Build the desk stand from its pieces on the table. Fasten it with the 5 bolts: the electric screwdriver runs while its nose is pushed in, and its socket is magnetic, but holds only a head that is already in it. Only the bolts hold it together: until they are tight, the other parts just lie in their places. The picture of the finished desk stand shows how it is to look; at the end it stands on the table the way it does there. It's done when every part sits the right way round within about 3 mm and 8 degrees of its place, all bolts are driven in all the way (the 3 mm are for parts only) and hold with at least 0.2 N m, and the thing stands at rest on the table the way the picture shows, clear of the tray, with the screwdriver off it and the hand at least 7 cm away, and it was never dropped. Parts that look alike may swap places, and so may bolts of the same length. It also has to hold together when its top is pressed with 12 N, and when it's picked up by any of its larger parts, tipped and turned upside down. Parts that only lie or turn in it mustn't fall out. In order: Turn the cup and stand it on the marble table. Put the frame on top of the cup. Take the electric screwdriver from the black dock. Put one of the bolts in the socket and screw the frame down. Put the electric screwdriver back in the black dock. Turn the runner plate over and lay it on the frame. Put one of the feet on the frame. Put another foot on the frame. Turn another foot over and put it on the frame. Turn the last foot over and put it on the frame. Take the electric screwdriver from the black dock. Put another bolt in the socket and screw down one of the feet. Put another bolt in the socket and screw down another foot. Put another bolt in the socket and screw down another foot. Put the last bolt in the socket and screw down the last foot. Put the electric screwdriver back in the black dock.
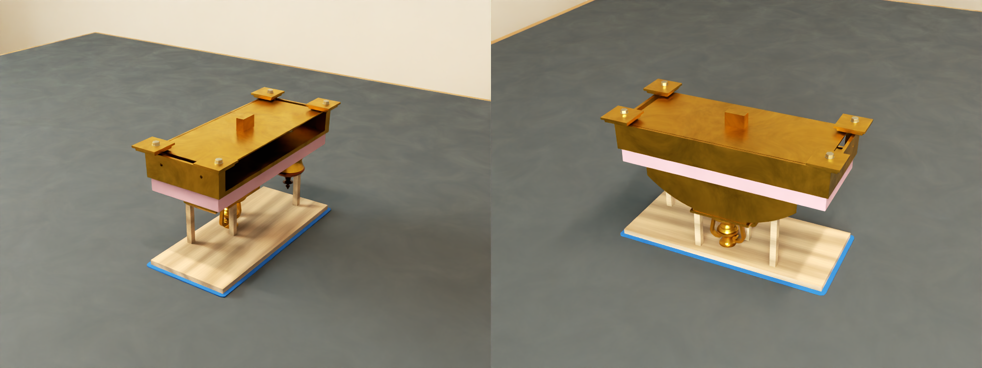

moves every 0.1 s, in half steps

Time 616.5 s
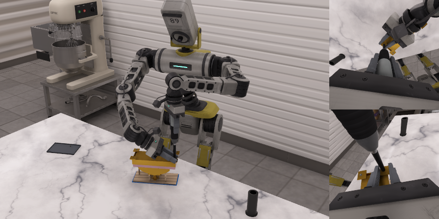C524 R508729623584553487485500401025e449682698 L506695624500600500464500593031e573655646

hold
L499510498
hold
hold
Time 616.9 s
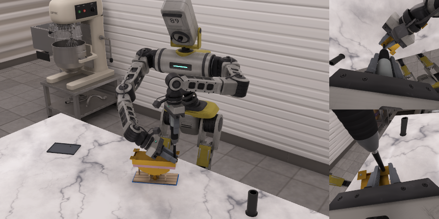C524 R508729623584553487485500401025e449682698 L506695624500600500464500593031e573655646

hold
L500510500
hold
hold
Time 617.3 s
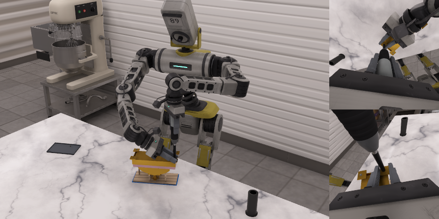C524 R508729623584553487485500401025e449682698 L506695624500600500464500593031e573655646

hold
hold
L500510500
hold
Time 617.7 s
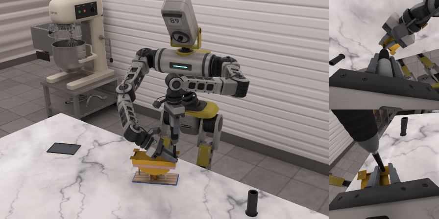C524 R508729623584553488485500401025e449682698 L506696624500600500464500593031e573655646

hold
L500510500
hold
L500512500
